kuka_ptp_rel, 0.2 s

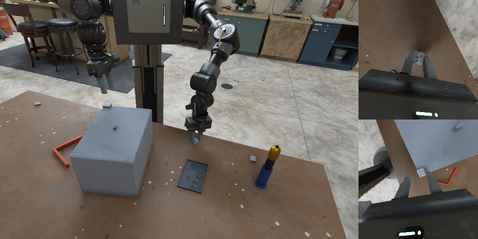R joints 110 32 -113 111 -66 12 -75, 504 -204 277, 2 11 -99, 89 -45 -3, 42. L joints 81 11 -122 62 -54 8 -26, 597 165 37, 1 -4 -100, -13 99 -4, 25. Torso joints 795. Base. Camera 1296 -87 678, -79 19 -58, 19 98 5

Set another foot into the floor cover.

R: PTP_REL {A1 -2.57, A2 3.79, A3 4.19, A4 0.89, A5 3.94, A6 -0.43, A7 12.88}
R: GRIP(41.4)
L: PTP_REL {A1 2.55, A2 5.71, A3 3.61, A4 9.52, A5 2.79, A6 -1.25, A7 -0.97}
L: GRIP(18.6)
